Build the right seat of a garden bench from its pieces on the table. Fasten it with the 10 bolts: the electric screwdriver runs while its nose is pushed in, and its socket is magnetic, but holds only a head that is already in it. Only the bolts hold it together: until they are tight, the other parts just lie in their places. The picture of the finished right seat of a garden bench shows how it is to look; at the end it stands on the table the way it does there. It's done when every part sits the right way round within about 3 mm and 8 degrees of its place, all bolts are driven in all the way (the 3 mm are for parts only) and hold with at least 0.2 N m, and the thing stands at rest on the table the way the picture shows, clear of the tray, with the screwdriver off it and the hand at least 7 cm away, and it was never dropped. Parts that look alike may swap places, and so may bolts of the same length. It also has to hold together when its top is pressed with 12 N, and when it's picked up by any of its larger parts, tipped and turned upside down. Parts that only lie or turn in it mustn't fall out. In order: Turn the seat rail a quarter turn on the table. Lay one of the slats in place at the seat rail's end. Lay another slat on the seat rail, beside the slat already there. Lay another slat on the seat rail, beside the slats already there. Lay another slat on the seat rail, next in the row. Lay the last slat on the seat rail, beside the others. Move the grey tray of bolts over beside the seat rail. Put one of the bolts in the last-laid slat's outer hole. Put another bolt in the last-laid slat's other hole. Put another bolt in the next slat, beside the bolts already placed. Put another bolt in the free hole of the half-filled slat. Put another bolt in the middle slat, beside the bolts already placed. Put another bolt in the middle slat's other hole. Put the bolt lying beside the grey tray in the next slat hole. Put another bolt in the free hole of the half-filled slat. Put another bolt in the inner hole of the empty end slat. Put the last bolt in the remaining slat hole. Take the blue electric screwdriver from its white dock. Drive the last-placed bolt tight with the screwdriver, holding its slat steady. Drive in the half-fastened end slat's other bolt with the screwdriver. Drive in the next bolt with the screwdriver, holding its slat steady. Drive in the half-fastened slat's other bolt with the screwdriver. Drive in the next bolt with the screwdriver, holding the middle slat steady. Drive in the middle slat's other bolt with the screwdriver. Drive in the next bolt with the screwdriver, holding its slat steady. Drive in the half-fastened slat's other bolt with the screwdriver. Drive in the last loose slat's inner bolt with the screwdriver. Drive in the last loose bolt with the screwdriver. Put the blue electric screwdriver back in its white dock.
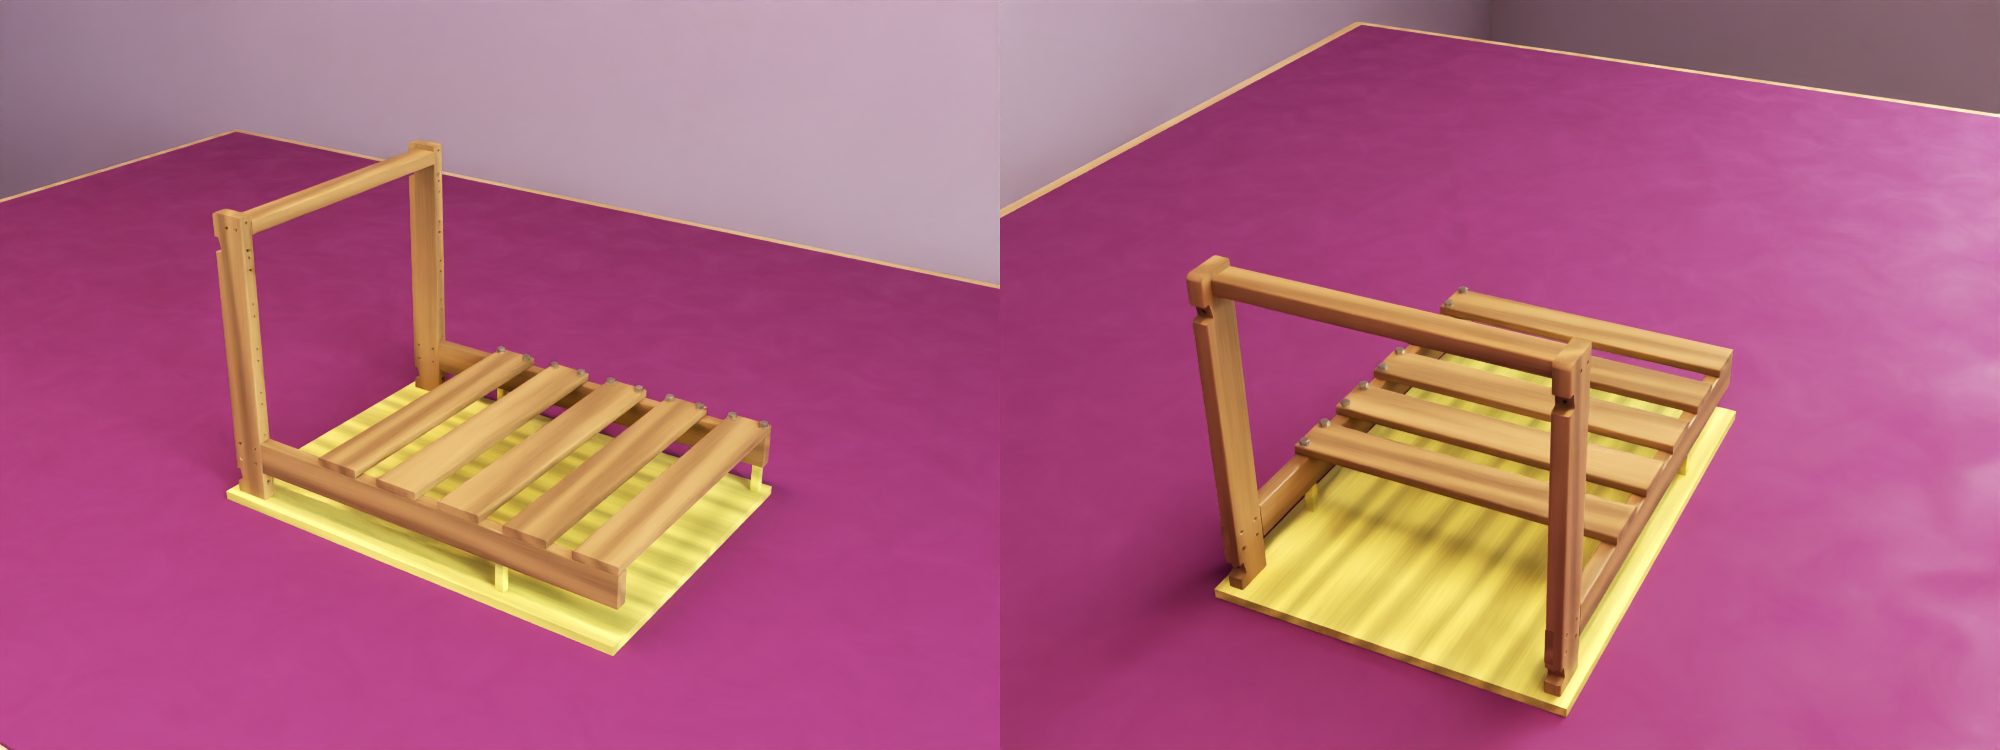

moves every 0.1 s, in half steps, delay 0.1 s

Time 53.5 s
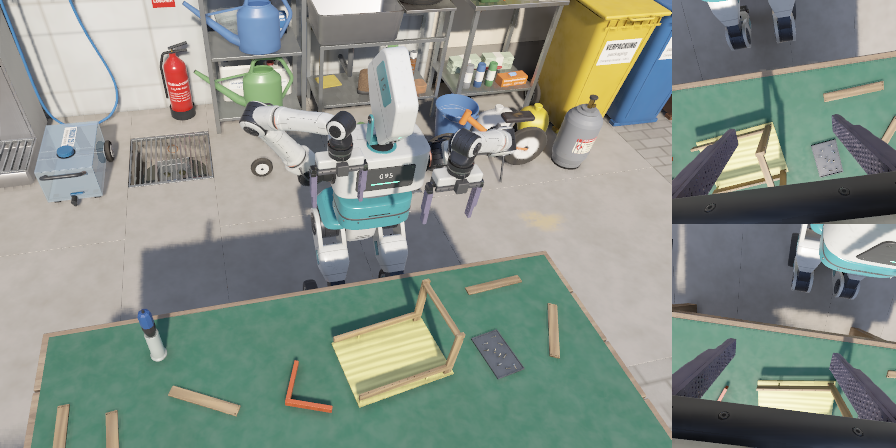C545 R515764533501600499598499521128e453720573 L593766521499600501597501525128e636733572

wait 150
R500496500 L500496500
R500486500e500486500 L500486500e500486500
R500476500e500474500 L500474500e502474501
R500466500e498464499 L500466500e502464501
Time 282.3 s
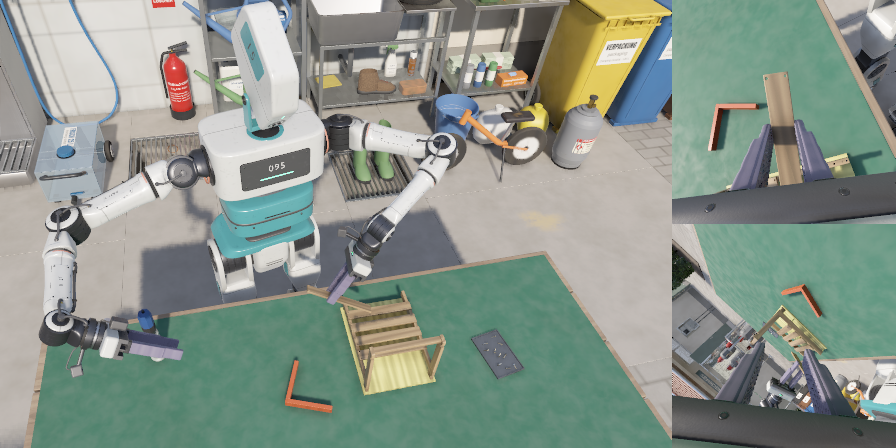C545 R419779418587548513460551576052e343744482 L512813481453585476491523597029e588728553

L586544557526486469500
L581542551523486472500
L577542545520486473500e504506506
L559544536515488478500
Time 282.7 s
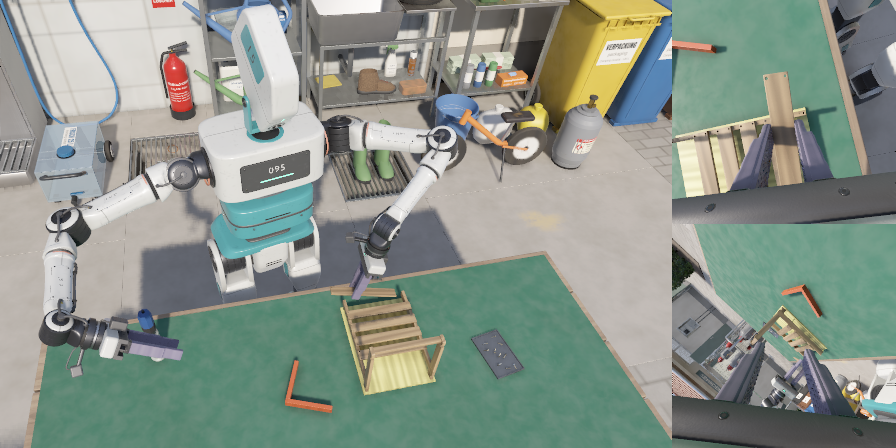C545 R419779418587548513460551576052e343745482 L531822494474596490483506598029e588724556

L540546525510492484500
L521542514506496489500e499524491
L506534506e501534496
L499522502
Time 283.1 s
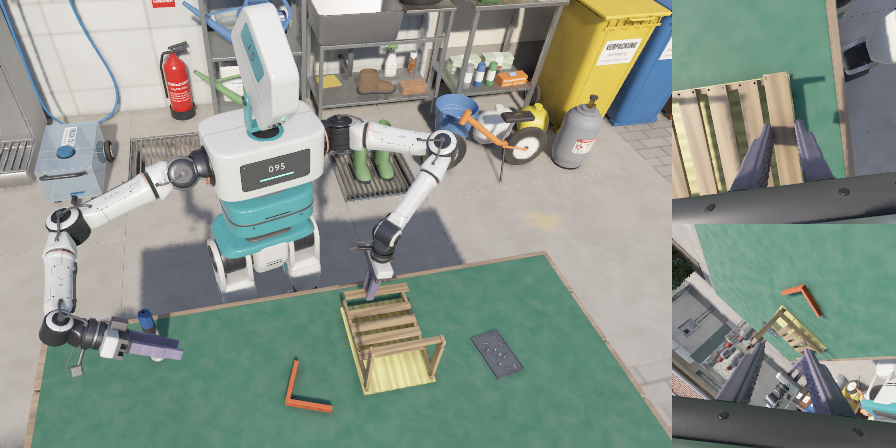C545 R419779418587548513460551576052e343745482 L541832500487599497477500597029e588729555

L499514502500500500500
hold
hold
hold
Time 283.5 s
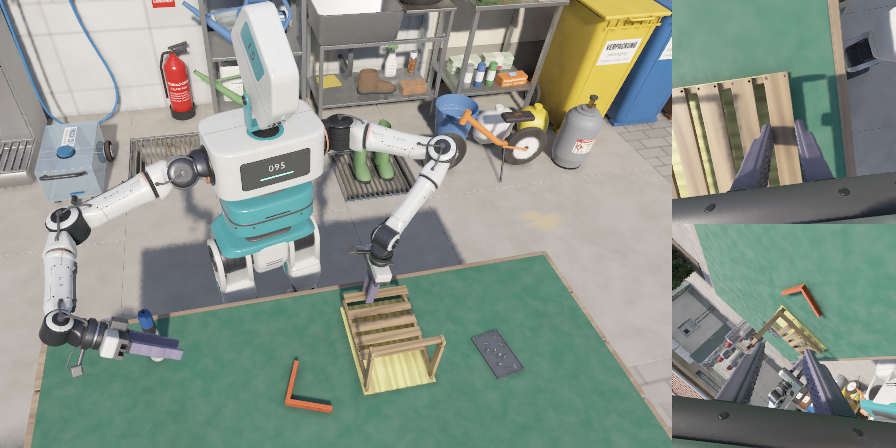C545 R419779418587548513460551576052e343744482 L541836501488599497477500597029e588732555

hold
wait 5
R500494500 L500496500
hold
hold
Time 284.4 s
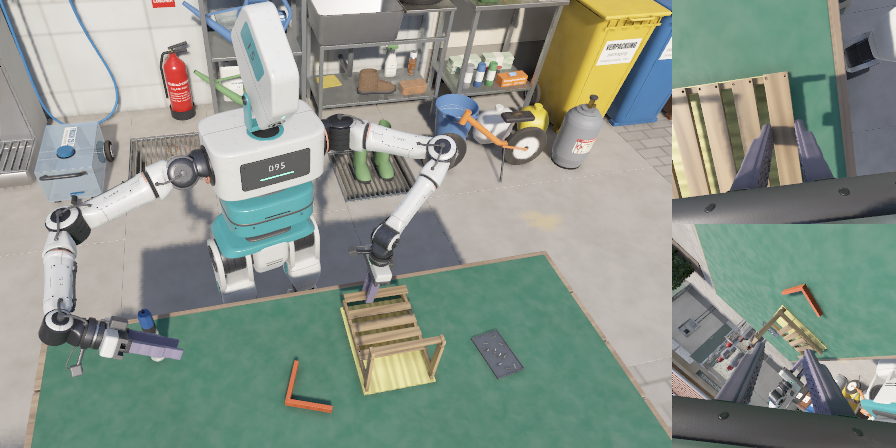C545 R419778418587548513460551576052e343744482 L541835500488599497477500597029e588732555

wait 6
L500500500500500500506
L500504500
L501508498
L501510498
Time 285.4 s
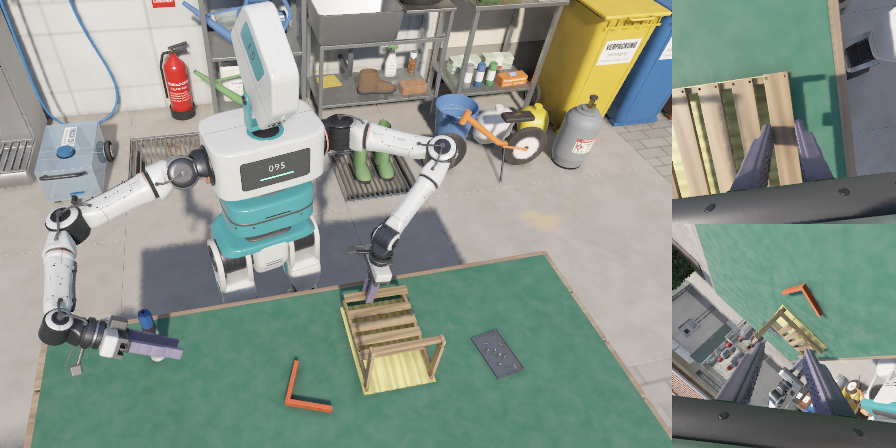C545 R419778418587548513460551576052e343744482 L541836500488599497477500597029e588732555

L501510498
L500510500
L500510500
L500510500
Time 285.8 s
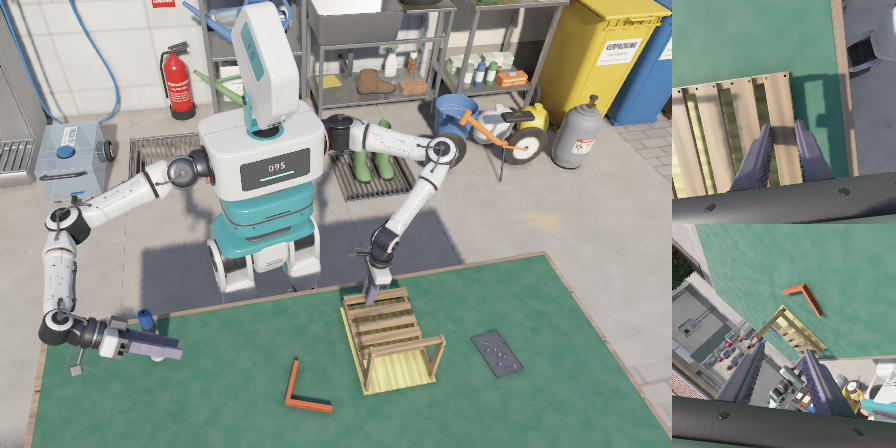C545 R420778418587548513460551576052e343744482 L541838500488599497477500597030e588733554

L499508497
L499506497
L500504500
L500506500
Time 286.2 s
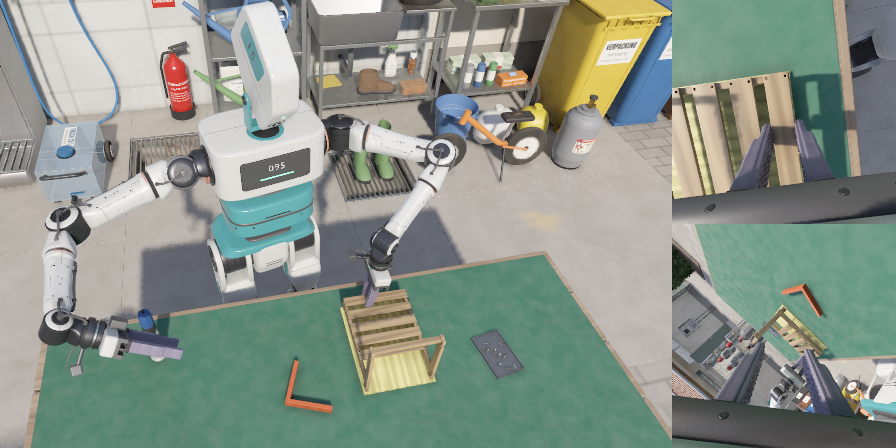C545 R420778418587548513460551576052e343744482 L541840500488599497477500597030e588734553

L500508500
L500508500
L500506500
L500500500
L500496500
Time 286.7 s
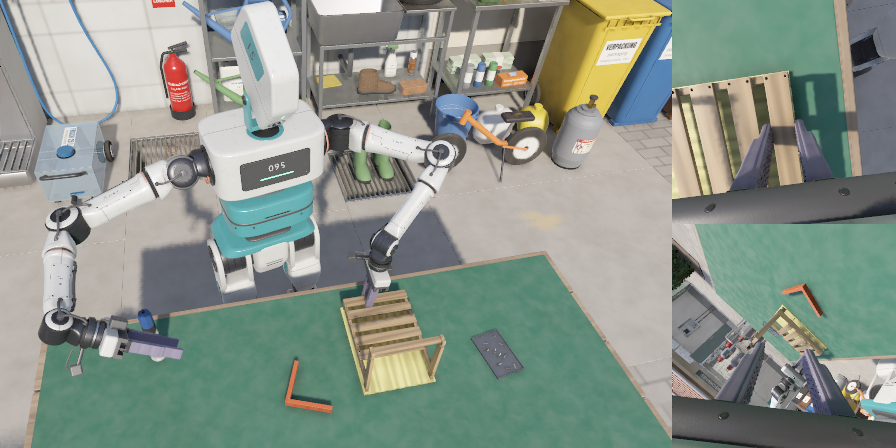C545 R419778418587548513460551576052e343744482 L541841500488599497477500597030e588735552

hold
hold
hold
hold
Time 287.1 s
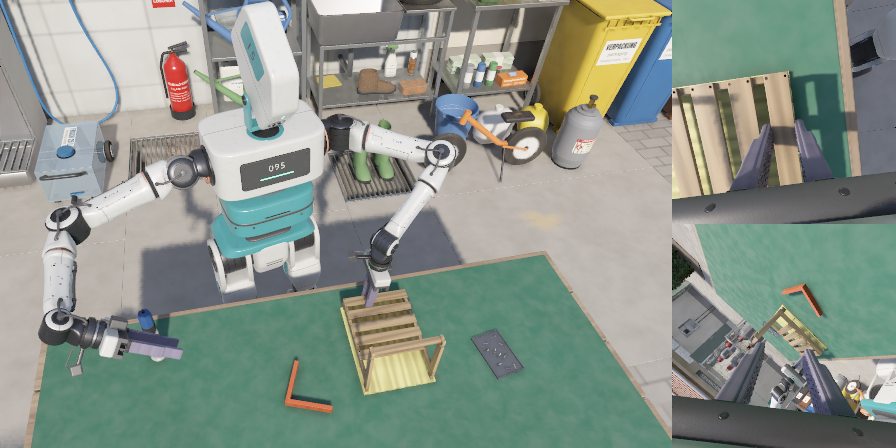C545 R419778418587548513460551576052e343744482 L541840500488599497477500597030e588734553

hold
hold
hold
hold
hold
hold
hold
hold
hold
hold
hold
hold
hold
hold
hold
hold
hold
hold
L501500503
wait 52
L500500500500500500515
L500500500500500500505
hold
hold
hold
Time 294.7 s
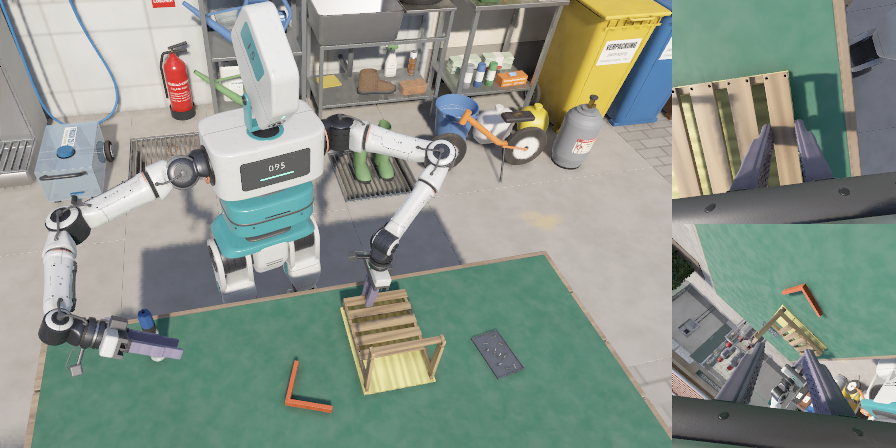C545 R419778418587548513460551576052e343744482 L541841500488599497477500597030e588734553

hold
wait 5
L500494500
L500484500
L500472500
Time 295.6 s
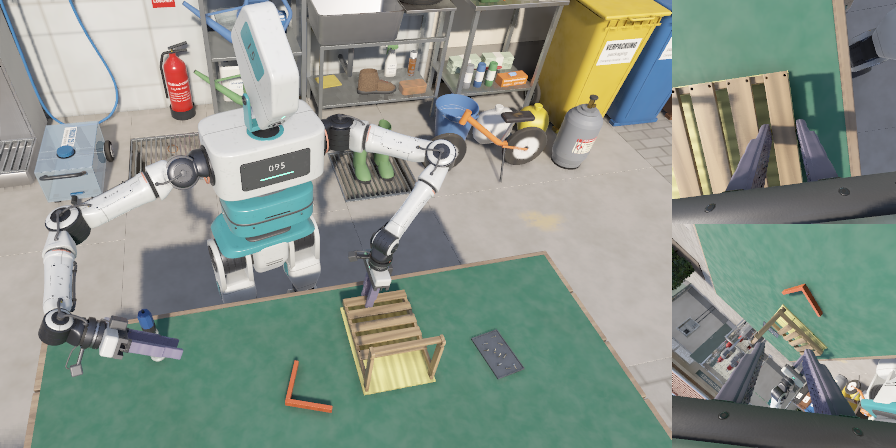C545 R420778418587548513460551576052e343744482 L541840500488599497477500597035e588734553

L500460500502498501500
L502446501503488503500
L505436504504476506500
L507420505507462511500
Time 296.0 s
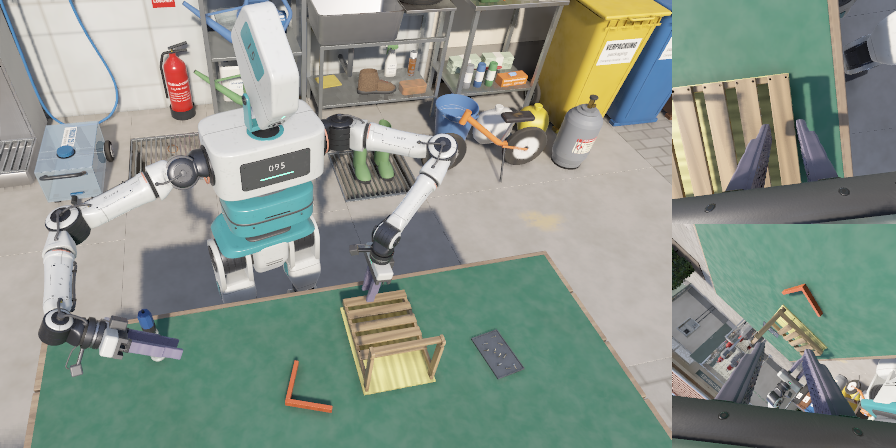C545 R419779418587548513460551576052e343744482 L541831500487599498473499596035e589730557

L509410505510450514500e508468548
L511408504513442517500
L509408503517436519500
L507404505519434518500
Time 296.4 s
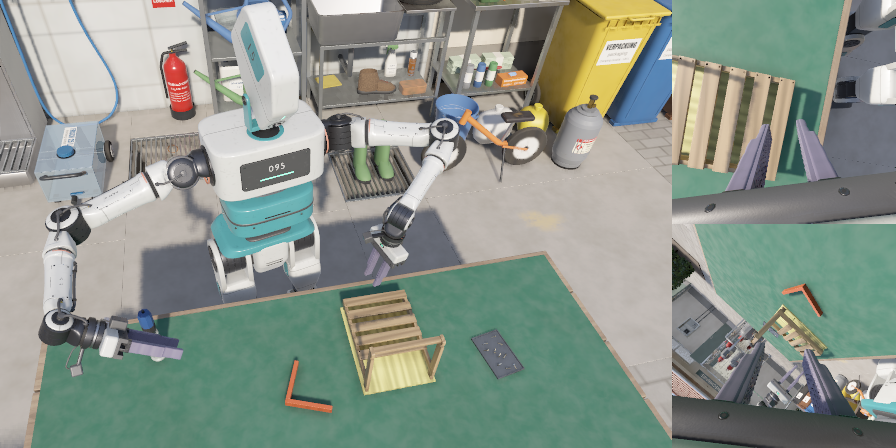C545 R419779418587548513460551576052e343744482 L543812501477597497441489580035e591724567

L506404506519438518500
L508418507518446515500e498480529
L508436507517458512500
L507454505512472509500
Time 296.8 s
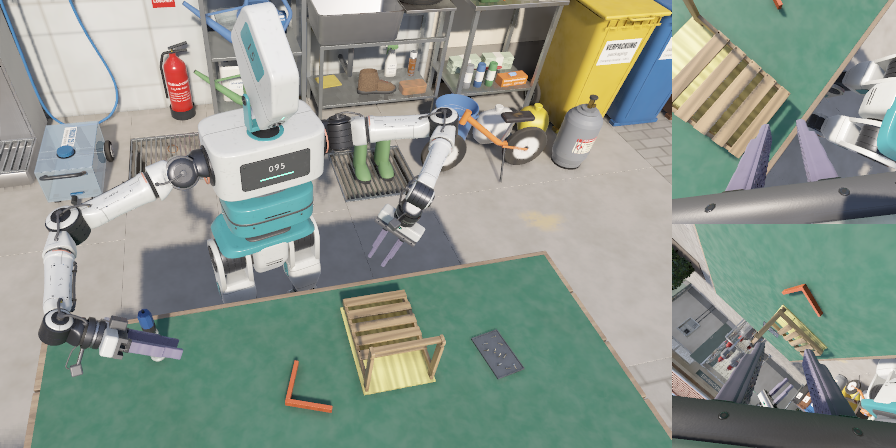C545 R419779418587548513460551576052e343744482 L545791503466594497414470542035e591720575

L504472501509482505500
L502488501
hold
hold
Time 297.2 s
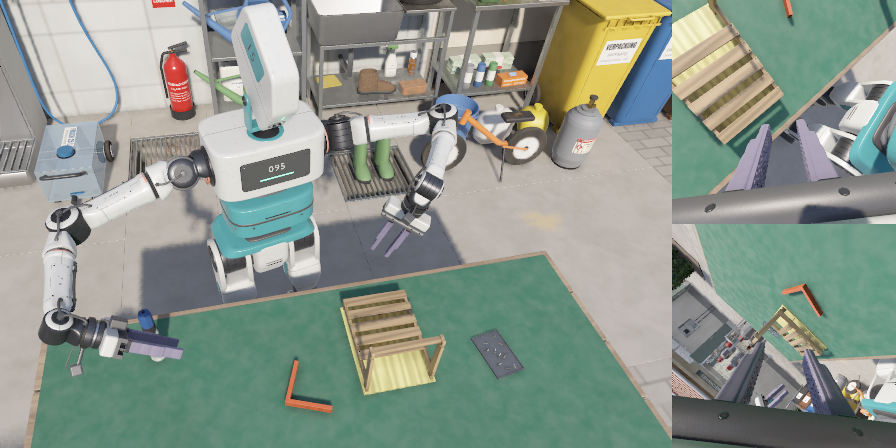C545 R419778418587548513460551576052e343744482 L545784504462592498410464526035e591719577

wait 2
R502494501 L500494500 B498500503
R510494497500498500500 L504494506500498500500 B491500512
R527498495500494500500 L512498519500494500500 B480500526
R546498496500492500500 L517500534500490500500 B469499540
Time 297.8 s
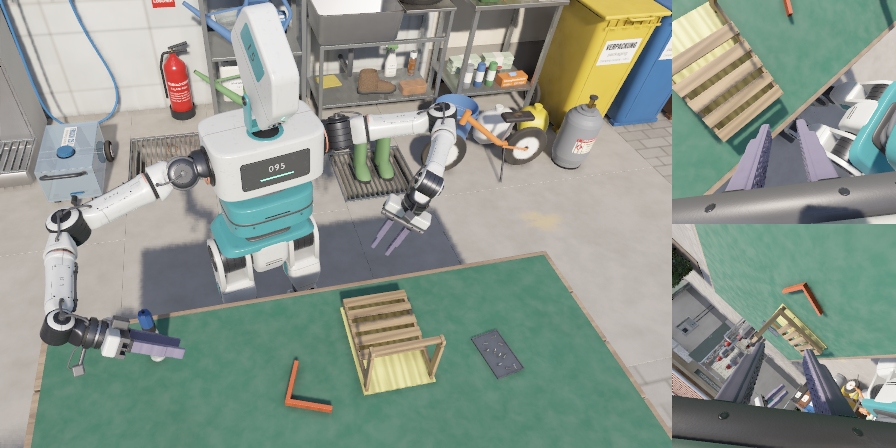C545 R422778418586548515458551575052e344745481 L546783507462592497410464524035e590719581

R556496497500490500500 L521500542498490499500 B460498552
R556498499498490499500 L518500538498490499500 B454497560
R549500501498492499500 L514498533500490500500 B450497566
R538500501500494500500e530506481 L509498527500494500500 B447497570
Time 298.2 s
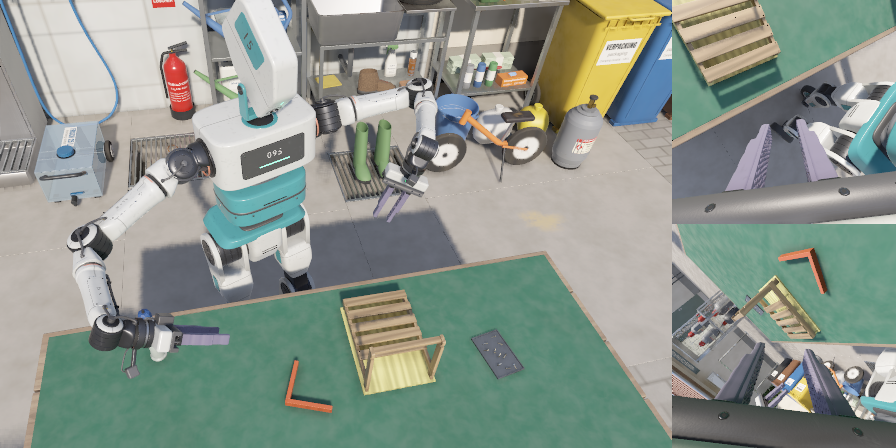C545 R447778430581548534442551564052e359752473 L548784544464592488407464503035e575723626

R525500503500496500500 L506500519500496500500 B447497570
B450497567
R494502498 L496500494 B455497560
R480502491500504500500 L496500482502504501500 B461497551
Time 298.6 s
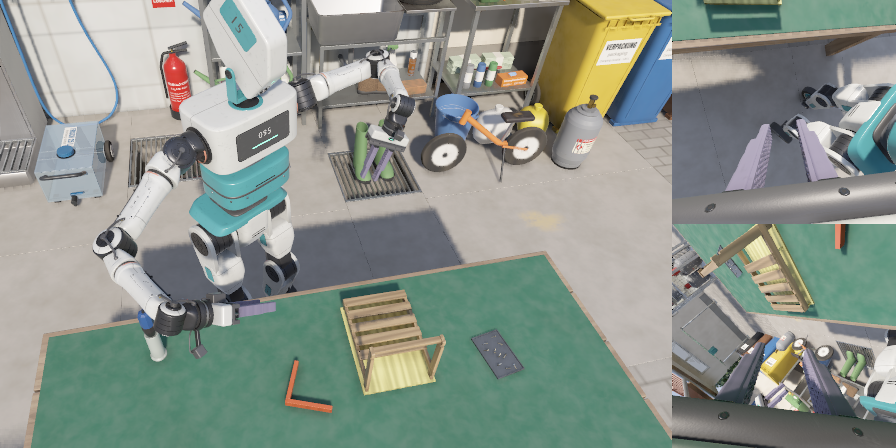C545 R469778454570548553428551547052e373753473 L539784589468592479409464480035e544725675

R468500484500508500500 L497500473502508501500 B470498540
R458502481500510500500 L498500465500508500500 B480499528
R452502480500510500500 L502500458500510500500 B491500513
R450502480500510500500 L502502458502512501500 B501500506
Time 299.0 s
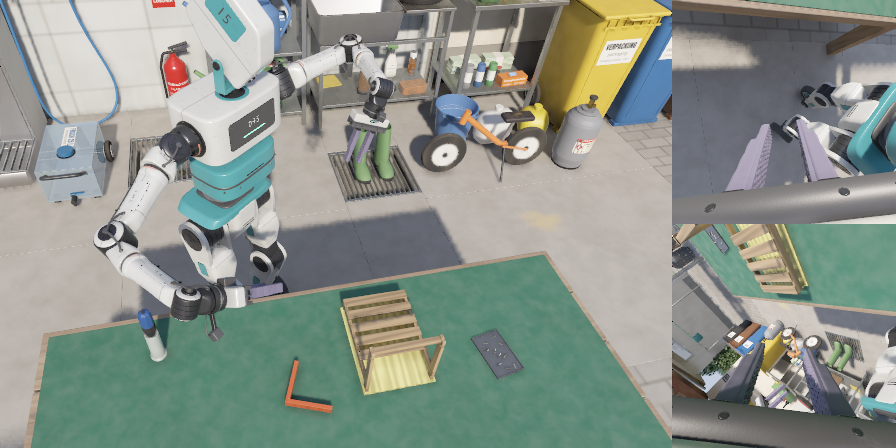C545 R470778465565548558425552541052e372751476 L527783607470592476411464472035e525723693

R463502484 L501502468 B511501511
R495502496 L501500492 B520501522
R525500507502496501500 L505502515498496499500 B528501533
R539500514502492501500 L503502527498492499500e481504529 B535501543
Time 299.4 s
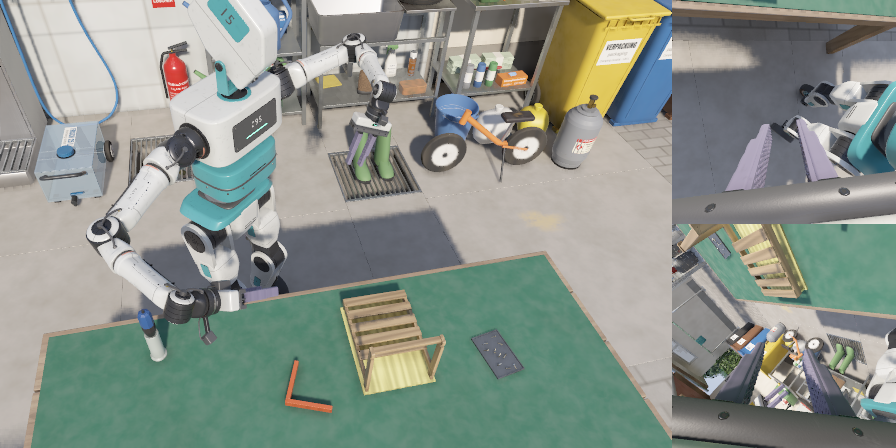C545 R471778462566548558425552542052e373746474 L530783603469593478411464473035e529720689

R541502517499490502500 L498500529500492500500 B542502552
R539502516497492501500 L496500528499492502500 B548503559
R534502517500494500500 L497502526499492502500 B553503566
R528500517500494500500 L496502522502494501500 B558504571
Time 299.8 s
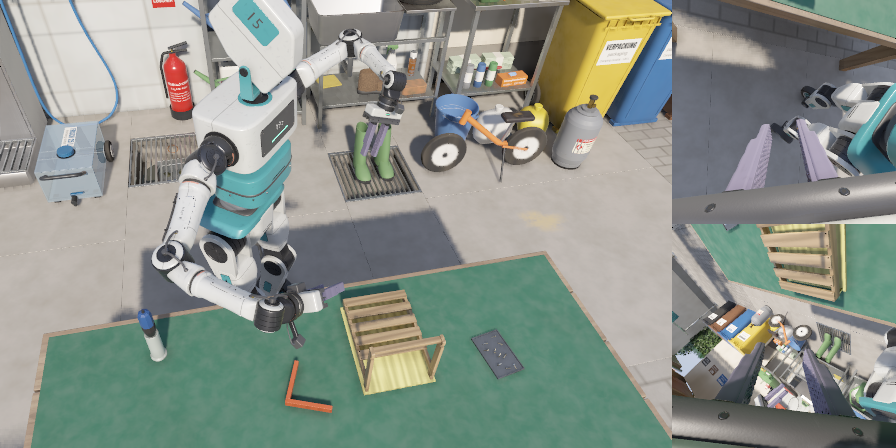C545 R517778467551548571418551524052e419751459 L544783617475592471419464454035e525722702

R522500515500494500500 L494500517502496501500 B561504574
R517500511 L495500513500496500500 B563504576
R511500510 L497500509 B563505577
R504498506498500499500 L496500505 B562505576
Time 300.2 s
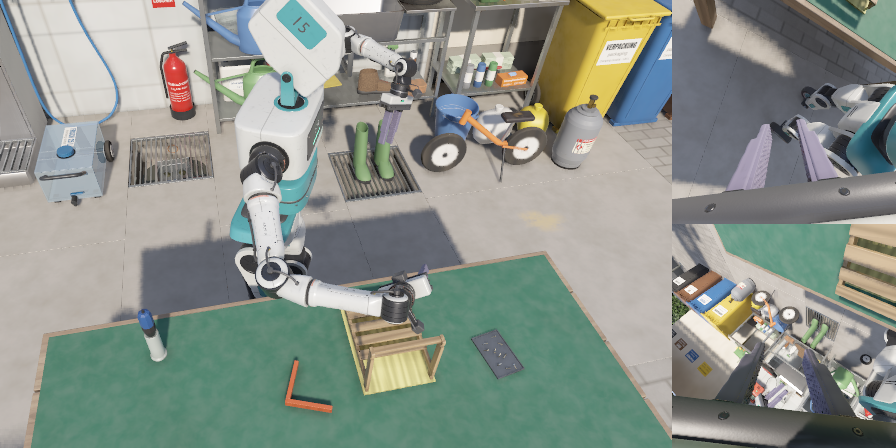C545 R574778485530548582414551502052e483753452 L560783636484592465434464434035e519725714

B560504573
R497500497 L503500497 B557504569
R491500488500502500500 L505500493500502500500 B553503564
R489498483500504500500 L507500492500504500500 B548503558
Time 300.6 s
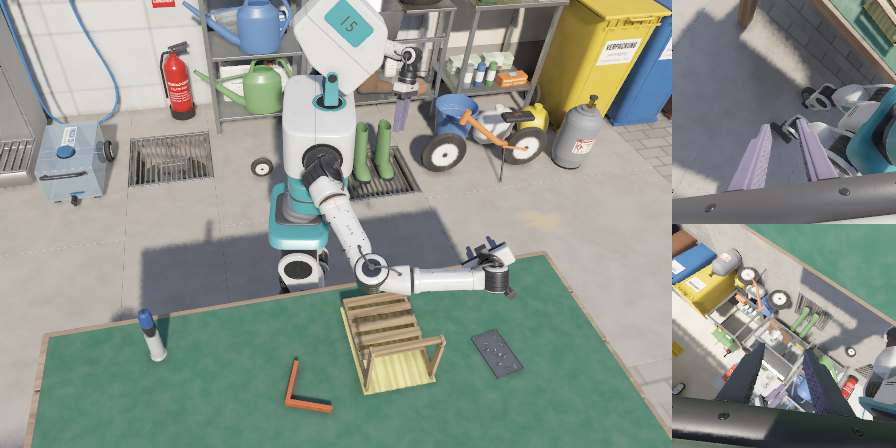C545 R622778512510549587416551481052e541753458 L573783656493592463451464421035e516725721

R487498478500506500500 L510500489500506500500 B541502550
R484498473501508498500 L514500486500506500500 B533501541
R482500468501508498500 L517498483500506500500 B525501531
R480498463500508500500 L520498480500508500500 B517500521
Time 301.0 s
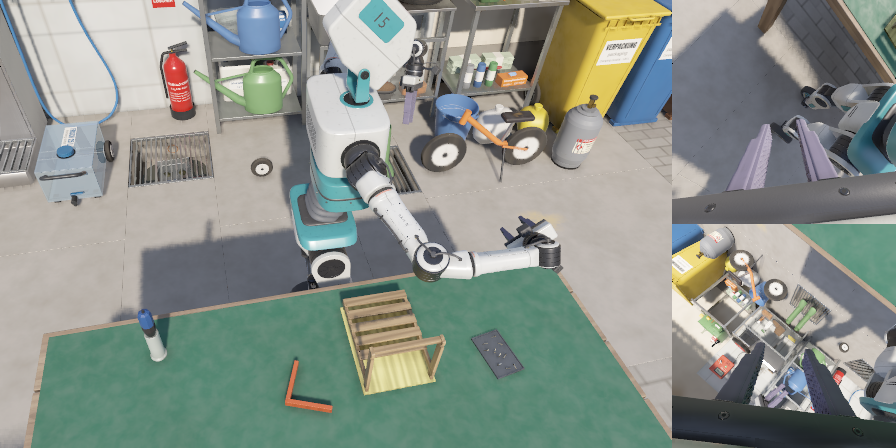C545 R649778531500549587419551472052e574752467 L583784668497592462461464415035e517723726

R481498459500508500500 L523500478500510500500 B509500511
R482498457500510500500 L523498477500508500500 B502500501
R481500459500510500500 L521498478501508498500 B500500494
R481500463500506500500 L518500481501508498500 B501500488
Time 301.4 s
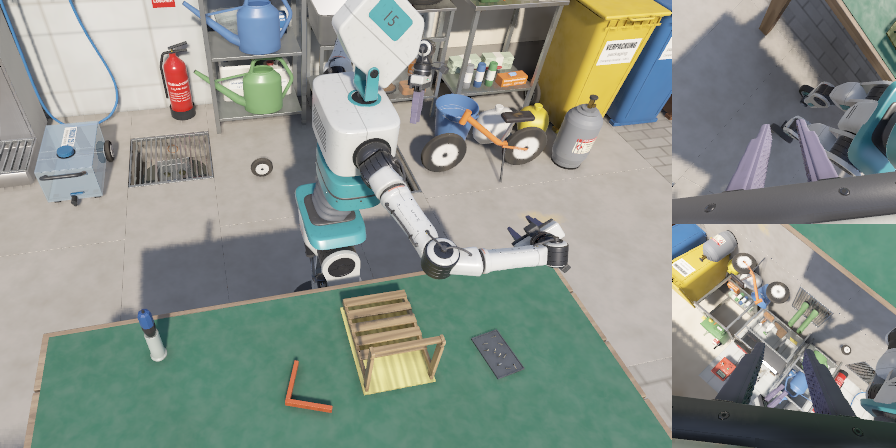C545 R652778529502549587418551474052e576746465 L589784668495592462459463417035e525720725

R486500469502506501500 L517500483500506500500 B502500483
R488502474502506501500 L516500485500504500500 B502500477
R485500476500504500500 L514500486500504500500 B503500471
R485500476500504500500 L512500485500506500500 B503500466
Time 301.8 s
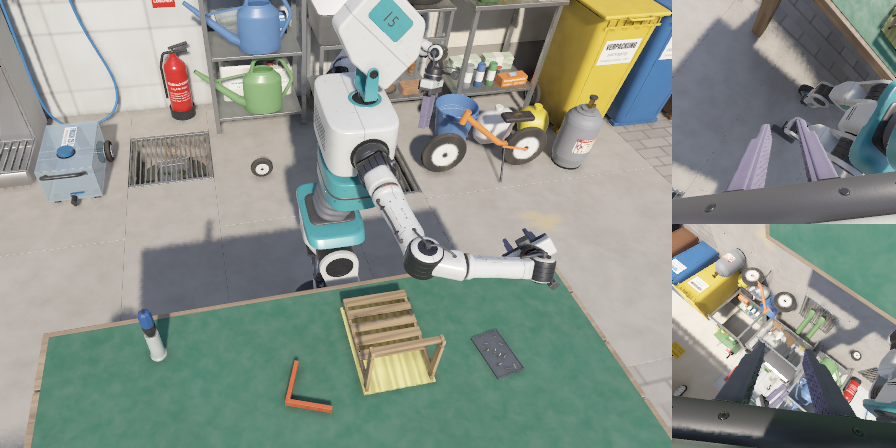C545 R645778515512548587416551483052e563739458 L597783660492592462451464421035e539718723

R489500479500504500500 L512500485500506500500 B504500461
R488500481500504500500 L510500484500504500500 B504499456
R485500482500504500500 L510500484500504500500 B504499451
R483500481500504500500 L509500486501504498500e514490490 B505500446
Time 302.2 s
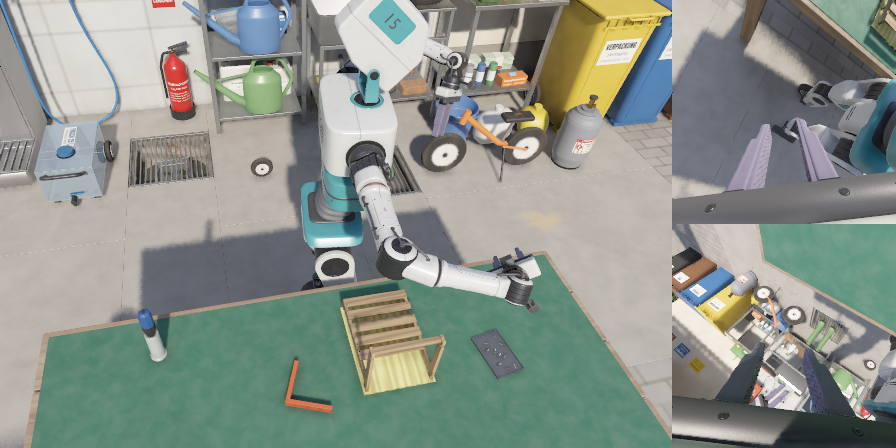C545 R634778496525548584414551496052e545733453 L609783646486592464439463430035e561717716

R485500484500504500500 L507500488501504498500 B505500442
R485500488500504500500 L506500489500504500500 B505500439
R485500488500504500500 L505500487500504500500 B506500435
R485500488e489490502 L505500487 B506500431
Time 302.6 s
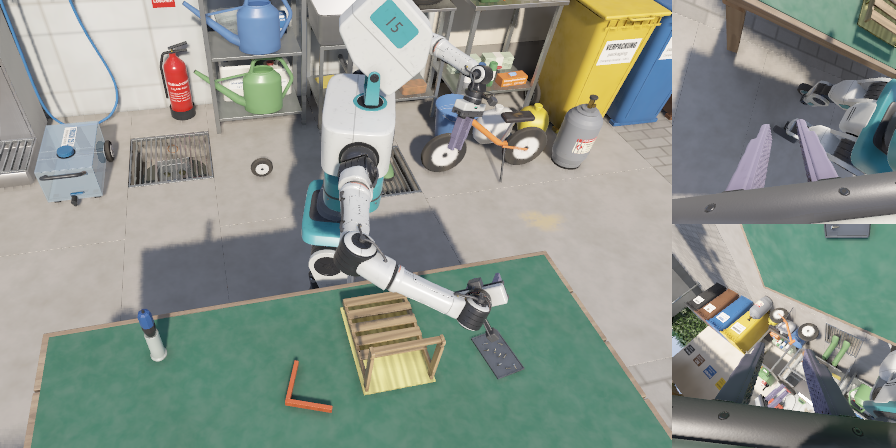C545 R613778473542548577416552514052e519727451 L621783626479592468425464444035e588716704

R486502491500502500500 L505500487500502500500 B506499428
R486500491500504500500 L500500487500504500500 B506499425
R486500493 L500500489 B507500423
R489500496 L501500492498502499500 B507500421
